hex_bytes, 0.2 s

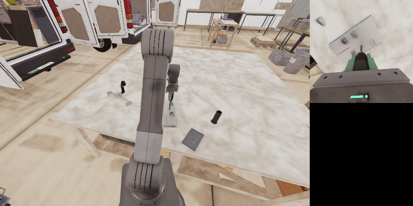R 120 577 681, 0 100 0, 48 0 88, 33. Base. Camera 736, 0 68 73, 100 0 0

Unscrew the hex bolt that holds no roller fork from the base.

8078097FD7F5806954FFF800800800
